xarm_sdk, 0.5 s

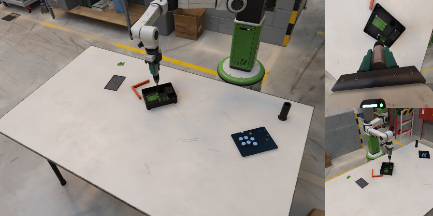R 815 -275 1027, 0 0 -100, -100 3 0, 33. Base. Camera 1725 373 1897, -56 -39 -73, -49 87 -9
arm.set_servo_cartesian([814.9, -275.0, 1027.0, -180.0, 0.1, -91.5])
arm.set_gripper_position(297)
base.move(0.0, 0.0, 0.0)

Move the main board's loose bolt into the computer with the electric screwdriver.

arm.set_servo_cartesian([816.7, -279.0, 1006.5, -180.0, 0.1, -80.4])
arm.set_gripper_position(0)
base.move(0.0, 0.2, 0.0)
